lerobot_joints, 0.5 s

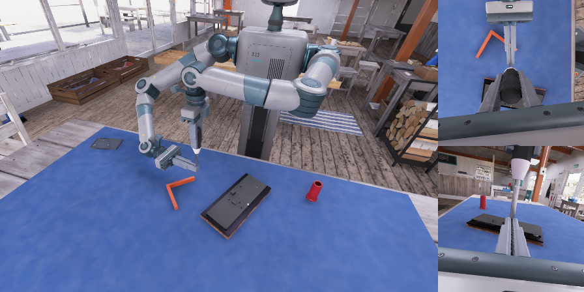R joints 33 58 -68 89 -7 52 -126, 524 -202 110, 18 98 -1, 98 -18 0, 3. L joints 88 -8 -84 82 -93 96 -3, 525 -192 252, 0 0 -100, -100 6 0, 32. Torso joints 738. Base. Camera 1121 57 726, -77 -20 -61, -29 96 4
{"right_j1.pos": 32.5, "right_j2.pos": 58.1, "right_j3.pos": -68.0, "right_j4.pos": 89.4, "right_j5.pos": -6.6, "right_j6.pos": 52.4, "right_j7.pos": -126.0, "right_grip.pos": 2, "left_j1.pos": 87.6, "left_j2.pos": -8.2, "left_j3.pos": -84.0, "left_j4.pos": 82.4, "left_j5.pos": -93.4, "left_j6.pos": 95.7, "left_j7.pos": -3.3, "left_grip.pos": 25, "t1.pos": 738.1, "forward.pos": 0.0, "left.pos": 0.0, "turn_left.pos": 0.0}

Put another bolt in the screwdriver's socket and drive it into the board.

{"right_j1.pos": 32.5, "right_j2.pos": 58.2, "right_j3.pos": -67.7, "right_j4.pos": 89.7, "right_j5.pos": -6.3, "right_j6.pos": 52.6, "right_j7.pos": -126.0, "right_grip.pos": 4, "left_j1.pos": 87.5, "left_j2.pos": -8.2, "left_j3.pos": -84.2, "left_j4.pos": 82.5, "left_j5.pos": -93.6, "left_j6.pos": 95.7, "left_j7.pos": -3.2, "left_grip.pos": 17, "t1.pos": 738.2, "forward.pos": 0.1, "left.pos": 0.0, "turn_left.pos": 0.0}
